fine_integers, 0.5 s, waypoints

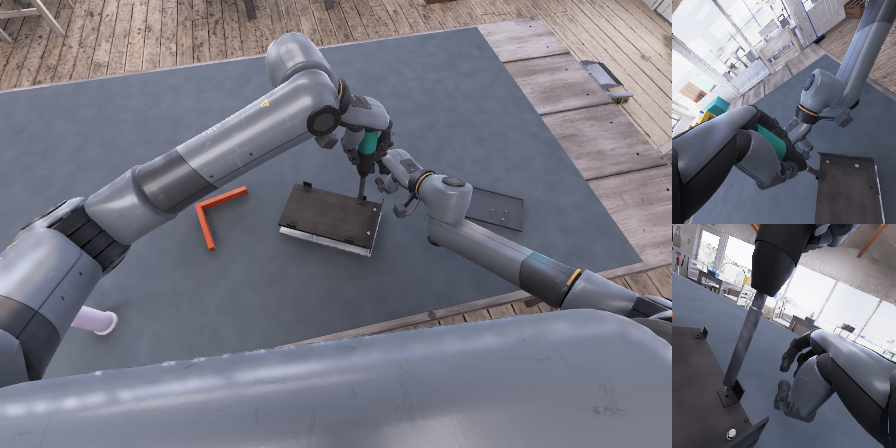R 551 -159 64, 34 35 -87, 89 18 42, 3, tips 17 32 107, 25 60 109, 6 44 75, -13 40 66. L 488 -112 227, -1 -2 -100, -26 97 -1, 25, tips 17 -26 123, 25 -67 124, 6 -68 124, -14 -61 121. Base. Camera 113 -8 691, 45 -6 -89, -12 -99 0
55111,-15865,6395,18223,23698,7765,282,1705,3249,10740,2513,6010,10917,560,4351,7499,-1313,4047,6644,48832,-11193,22707,4125,-31009,213,2488,1729,-2646,12342,2538,-6739,12450,560,-6829,12432,-1386,-6142,12132,0,0,0

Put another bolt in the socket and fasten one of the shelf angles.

55056,-15841,6413,18217,23713,7788,254,1706,3313,10743,2489,6025,10924,560,4357,7377,-1319,4046,6654,48971,-11319,22325,4115,-31012,213,1039,2330,-6538,10639,2338,-4287,11495,460,-5410,11894,-1394,-6135,12134,9,-5,5
